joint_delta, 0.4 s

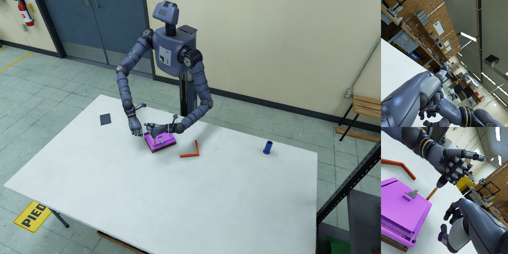R joints 63 0 -89 60 77 -28 -15, 559 199 858, 10 22 -97, 33 91 24, 2, tips 18 35 107, 19 59 108, 6 43 74, -10 40 66, -21 39 60. L joints -2 26 7 93 122 -43 -3, 536 248 990, 25 -96 8, -96 -26 -8, 0, tips 65 -96 80, 22 -32 65, 5 -29 62, -11 -28 61, -28 -37 71. Torso joints 746. Base. Camera 1104 1195 2042, -51 -49 -71, -69 72 0

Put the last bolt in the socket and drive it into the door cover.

R500501500501499500502499t500500500i500500500m499500501r500500499l501500499 L504498496497497502500500t499499500i500497497m501496496r500499496l500500498 B500500500
